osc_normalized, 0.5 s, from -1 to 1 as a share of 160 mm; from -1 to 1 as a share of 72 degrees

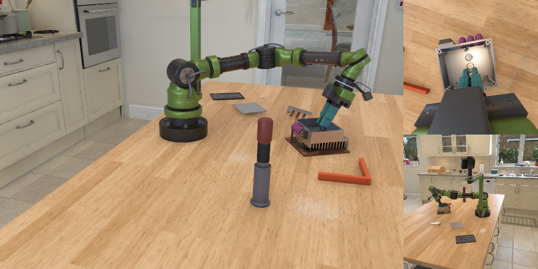R 462 54 77, -36 -20 -91, -50 87 0, 9. Camera 464 -1164 485, -30 88 -36, 95 32 0

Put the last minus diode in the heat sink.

[0.002, 0.001, -0.045, 0.000, 0.000, 0.000, 0.89]
